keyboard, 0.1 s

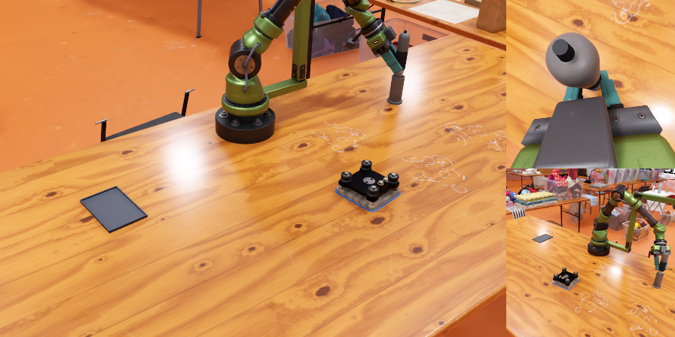R 444 696 1662, 61 77 -19, -31 1 -95, 33. Camera 815, 1 54 84, 100 -1 0

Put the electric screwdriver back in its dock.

> f2 x33
